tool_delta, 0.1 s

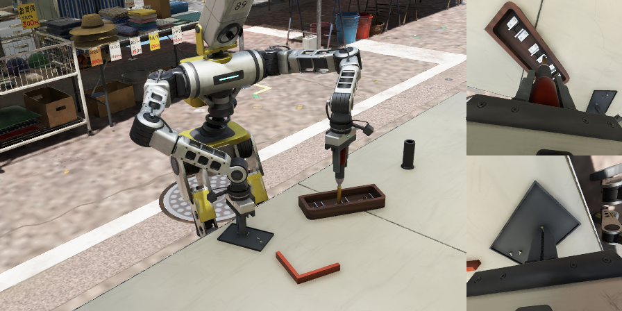R -31 915 1362, 0 100 0, -41 0 91, 2. L 288 766 1468, 1 100 -1, -64 0 -77, 34. Base. Camera 930, -3 43 90, 100 6 0

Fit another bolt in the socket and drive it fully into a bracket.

R500500500500500500502 L500500501500500500490 B500500500
